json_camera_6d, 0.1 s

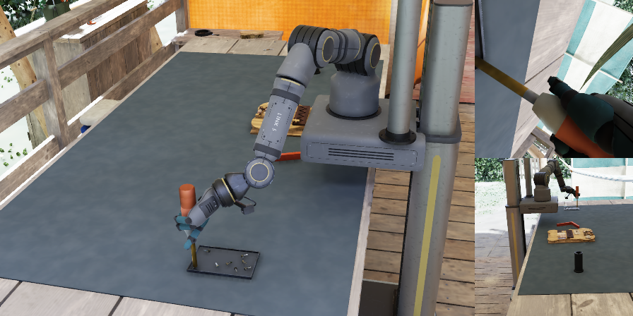R -141 138 1302, -82 21 53, -37 51 -77, 0, tips 58 79 65, 17 26 69, 4 21 57. Base. Camera 831, -4 -89 -46
{"arm": {"position": [-0.141, 0.138, 1.302], "rotation": [0.437, 0.831, 0.343, -0.371, 0.514, -0.774], "gripper": 0.000, "thumb": [0.058, 0.079, 0.065], "index": [0.017, 0.026, 0.069], "middle": [0.004, 0.021, 0.057]}, "base": [0.000, 0.000, 0.000]}

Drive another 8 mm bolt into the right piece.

{"arm": {"position": [-0.147, 0.140, 1.299], "rotation": [0.433, 0.830, 0.353, -0.348, 0.515, -0.784], "gripper": 0.000, "thumb": [0.054, 0.080, 0.068], "index": [0.017, 0.026, 0.062], "middle": [0.005, 0.025, 0.051]}, "base": [0.000, 0.000, 0.000]}
